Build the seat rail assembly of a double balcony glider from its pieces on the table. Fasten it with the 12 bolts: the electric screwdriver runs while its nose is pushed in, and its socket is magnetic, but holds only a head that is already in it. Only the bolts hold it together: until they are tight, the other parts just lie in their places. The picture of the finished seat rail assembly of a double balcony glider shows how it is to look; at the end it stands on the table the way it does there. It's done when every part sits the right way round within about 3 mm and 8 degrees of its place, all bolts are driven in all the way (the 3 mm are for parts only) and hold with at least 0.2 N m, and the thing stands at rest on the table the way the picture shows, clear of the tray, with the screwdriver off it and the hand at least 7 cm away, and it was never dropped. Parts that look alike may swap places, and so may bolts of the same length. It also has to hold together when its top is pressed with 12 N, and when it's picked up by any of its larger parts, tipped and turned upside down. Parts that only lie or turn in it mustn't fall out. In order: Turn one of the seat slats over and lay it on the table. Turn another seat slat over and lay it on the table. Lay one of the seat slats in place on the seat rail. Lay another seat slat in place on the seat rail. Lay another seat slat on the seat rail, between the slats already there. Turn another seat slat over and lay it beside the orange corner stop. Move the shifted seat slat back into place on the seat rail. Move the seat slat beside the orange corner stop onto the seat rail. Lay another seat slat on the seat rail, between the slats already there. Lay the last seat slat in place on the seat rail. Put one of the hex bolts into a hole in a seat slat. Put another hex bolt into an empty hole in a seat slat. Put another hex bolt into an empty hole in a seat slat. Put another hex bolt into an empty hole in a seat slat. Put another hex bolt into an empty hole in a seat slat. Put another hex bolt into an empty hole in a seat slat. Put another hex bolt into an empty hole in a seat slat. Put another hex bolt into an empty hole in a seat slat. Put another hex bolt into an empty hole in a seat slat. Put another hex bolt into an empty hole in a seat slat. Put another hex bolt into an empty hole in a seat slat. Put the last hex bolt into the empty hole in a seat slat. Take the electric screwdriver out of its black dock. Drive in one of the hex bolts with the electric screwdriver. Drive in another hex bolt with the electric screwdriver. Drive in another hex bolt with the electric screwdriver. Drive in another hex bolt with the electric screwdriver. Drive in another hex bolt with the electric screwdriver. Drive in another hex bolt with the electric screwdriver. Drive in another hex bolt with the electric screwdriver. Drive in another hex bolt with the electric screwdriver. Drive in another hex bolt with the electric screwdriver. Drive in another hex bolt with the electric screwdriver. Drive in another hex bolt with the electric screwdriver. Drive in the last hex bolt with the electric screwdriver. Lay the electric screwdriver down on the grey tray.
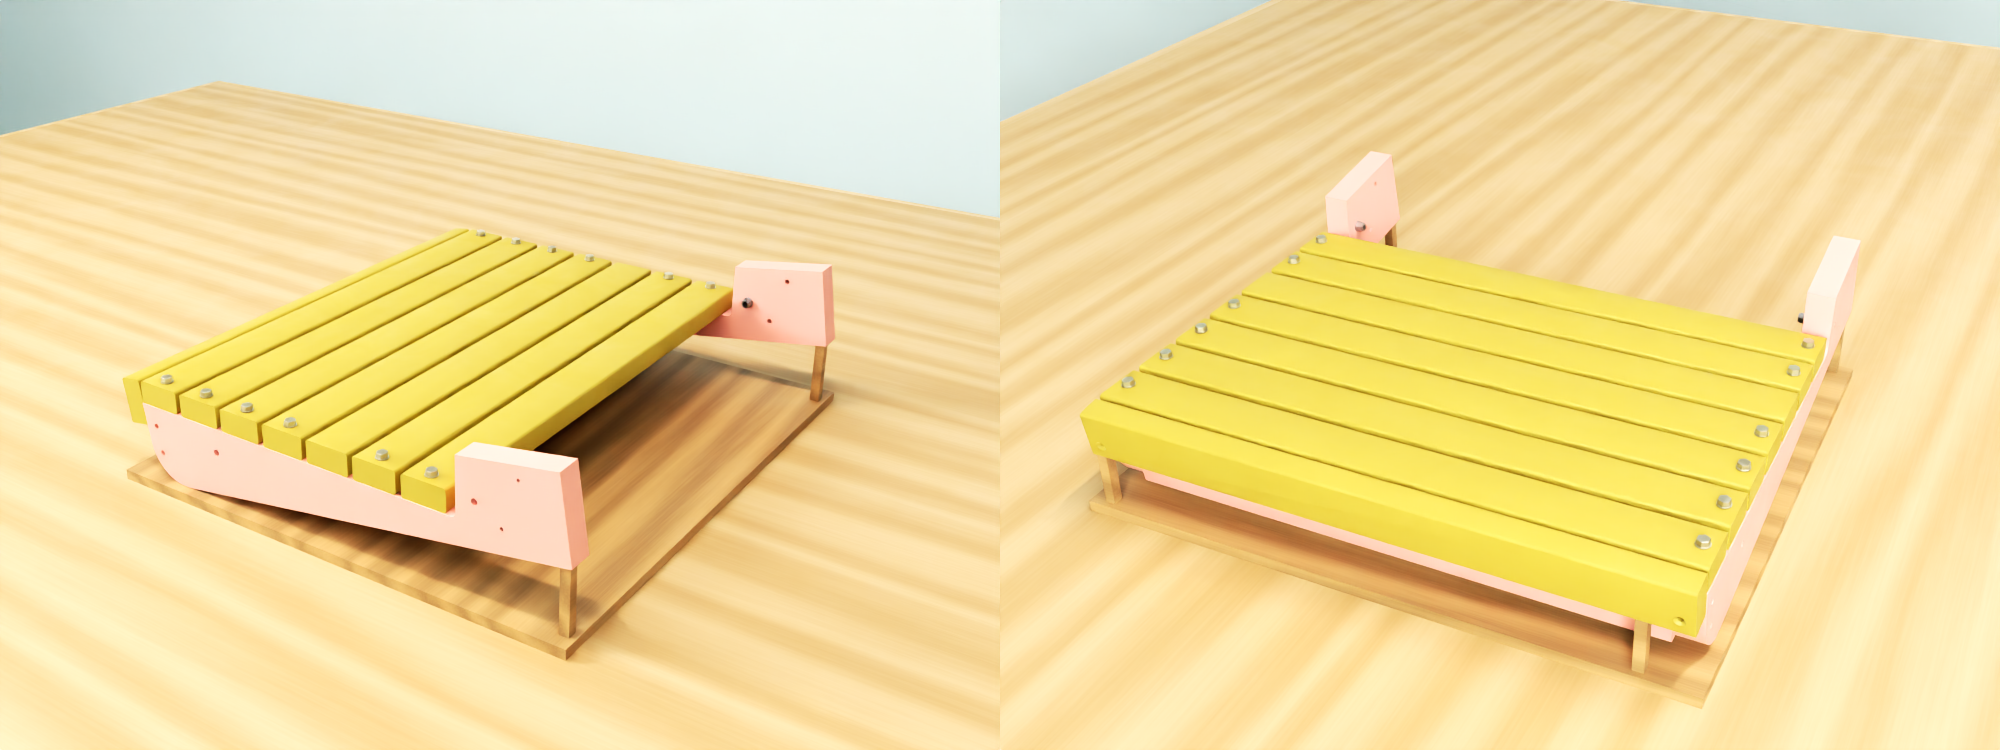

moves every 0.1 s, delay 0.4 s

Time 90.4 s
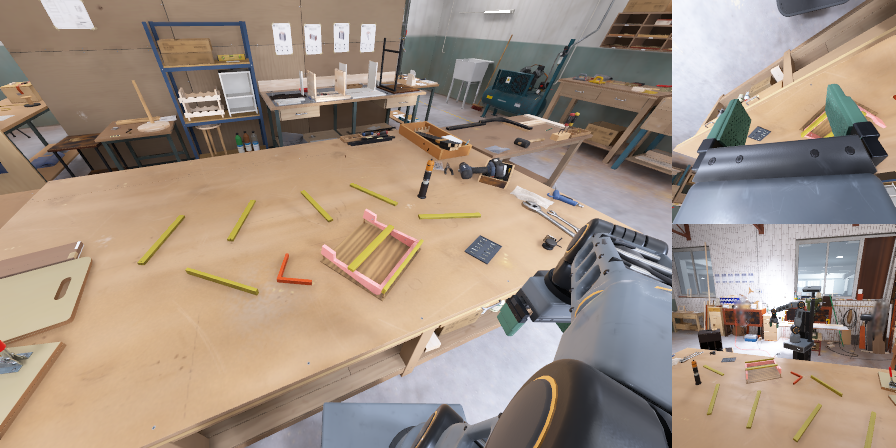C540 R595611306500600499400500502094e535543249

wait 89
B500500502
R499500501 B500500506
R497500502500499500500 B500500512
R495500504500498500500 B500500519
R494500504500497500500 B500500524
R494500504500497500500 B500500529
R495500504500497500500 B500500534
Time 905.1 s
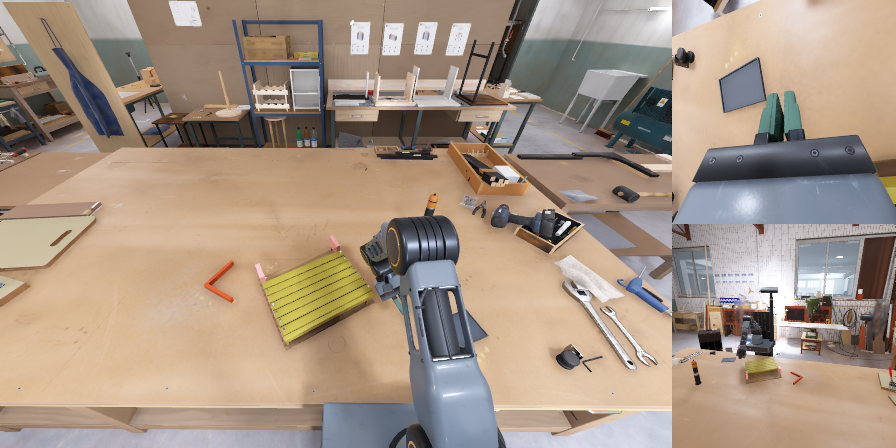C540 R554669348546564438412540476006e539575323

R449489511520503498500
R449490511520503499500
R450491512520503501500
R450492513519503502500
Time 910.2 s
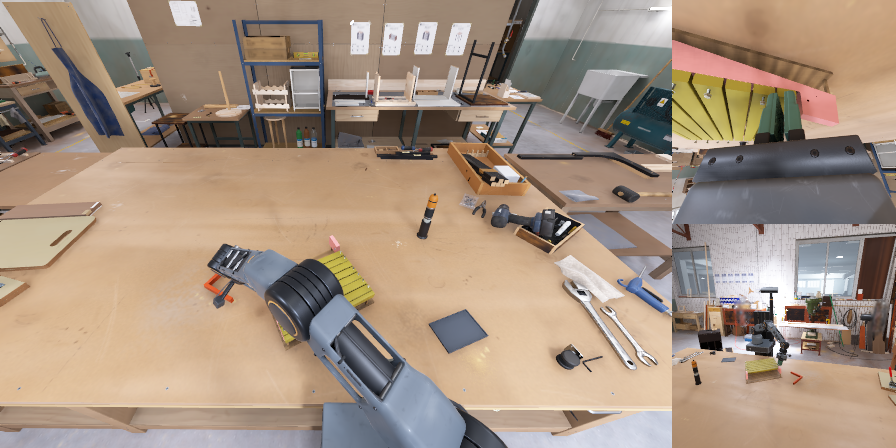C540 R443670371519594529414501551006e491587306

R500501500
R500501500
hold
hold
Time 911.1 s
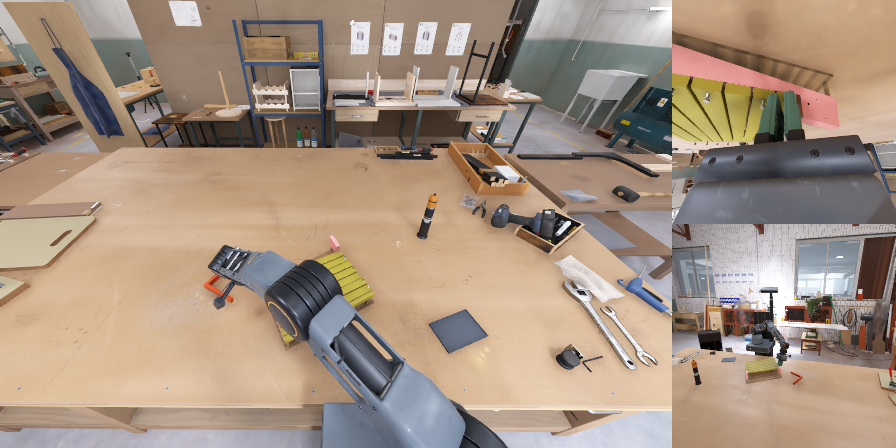C540 R443671371518594529414501551006e491588306

R500501500
hold
R500502500
R501502500
R501503501
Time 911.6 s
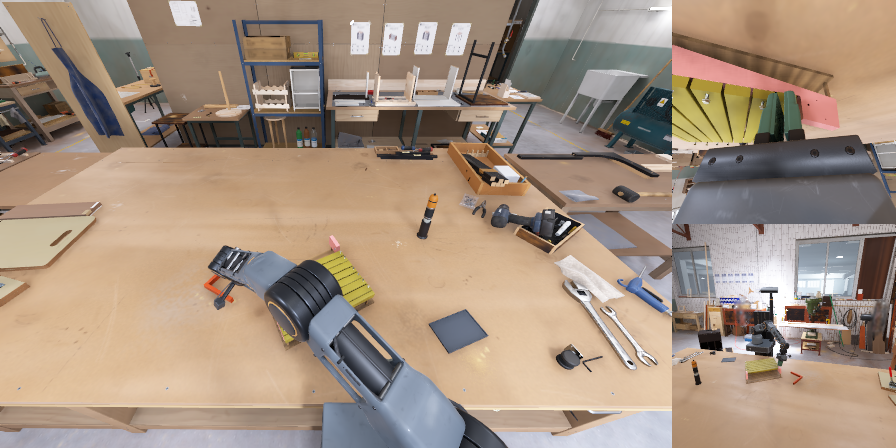C540 R443671371519594529414501551006e491588306

R501503501
R501502501
hold
hold
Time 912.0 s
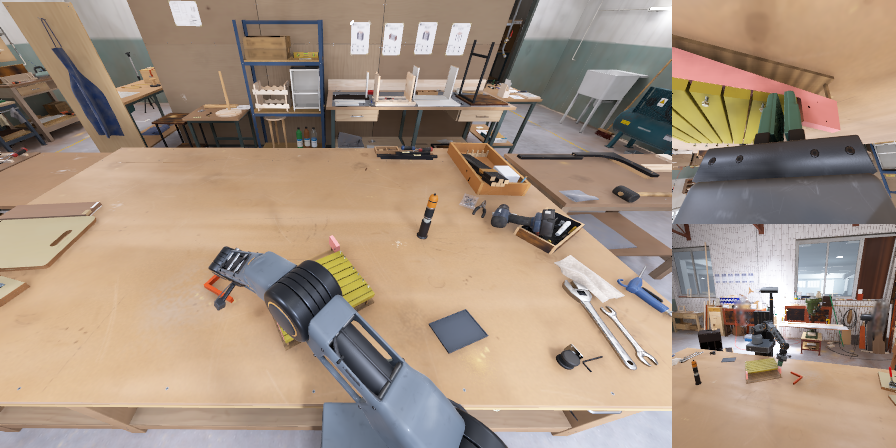C540 R443672371518594529414501551006e491588306

hold
hold
hold
hold
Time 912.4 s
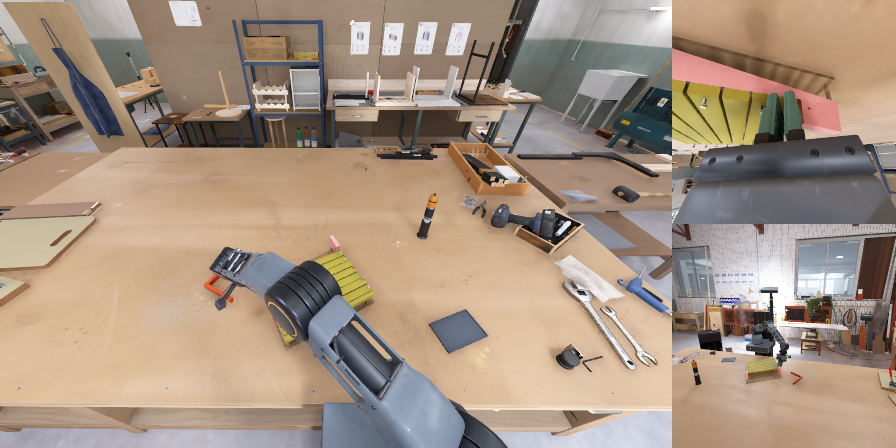C540 R443672371518594529414501551006e491589306

hold
hold
hold
hold
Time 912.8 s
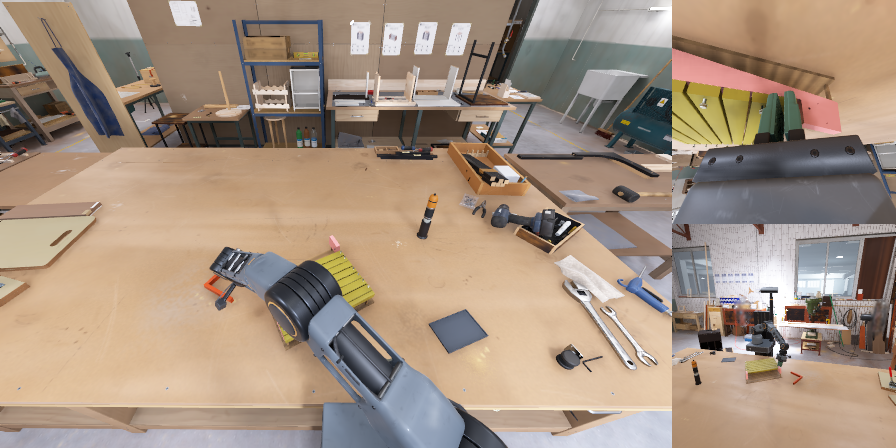C540 R443672371518594529414501551006e491589306

hold
hold
hold
hold
hold
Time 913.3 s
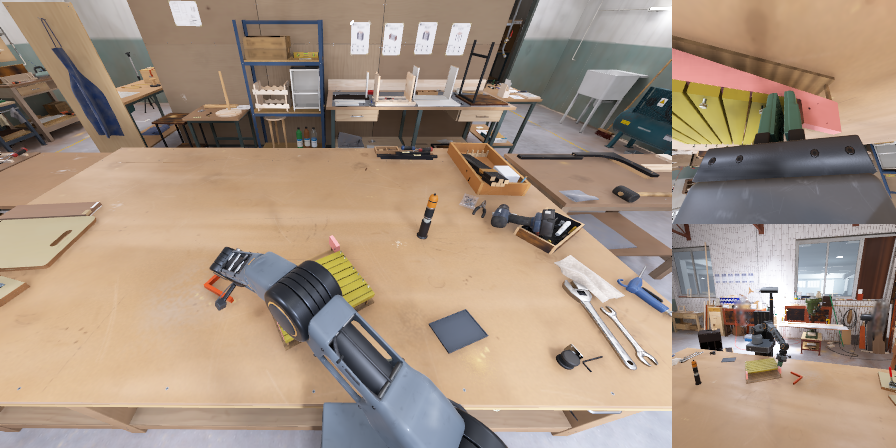C540 R443672371518594529414501551006e491589306

hold
hold
hold
hold
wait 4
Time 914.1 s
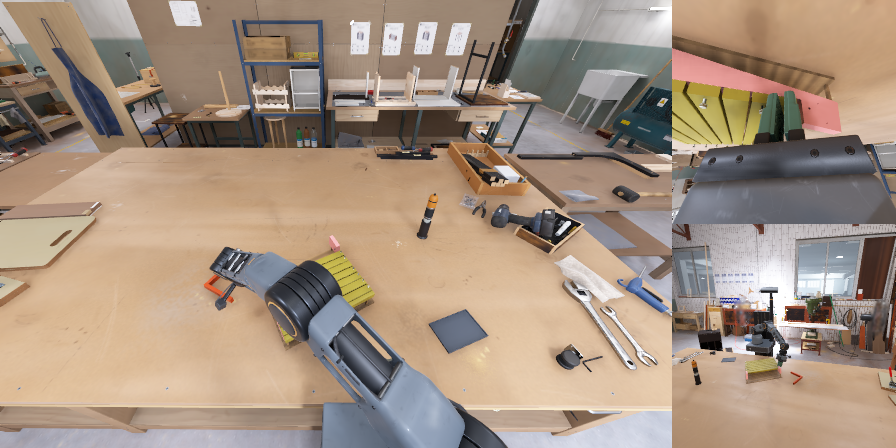C540 R443672371518594529414501551006e491589306

hold
hold
hold
hold
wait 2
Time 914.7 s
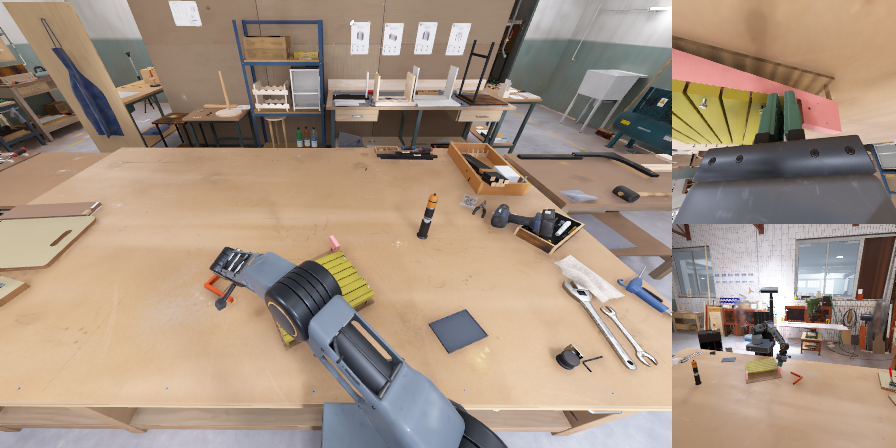C540 R443672371518594529414501551006e491589306

hold
hold
hold
hold
